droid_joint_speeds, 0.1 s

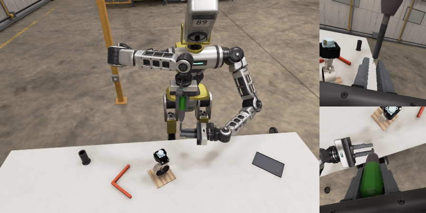R joints 123 35 -100 108 -62 90 76, 379 -109 389, 1 0 -100, -9 -100 0, 30. L joints 37 22 -60 87 -52 49 -87, 383 -100 208, -17 -98 -4, -99 17 0, 16. Torso joints 456. Base. Camera 1019 -227 944, -76 2 -65, 5 100 -3

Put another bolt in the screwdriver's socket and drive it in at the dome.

[0.15, -0.03, -0.07, -0.06, 0.12, 0.01, -0.06, 0.99, 0.00, 0.00, 0.00, 0.00, 0.00, 0.00, 0.00, 0.86, 0.000, 0.000, 0.000, 0.00]
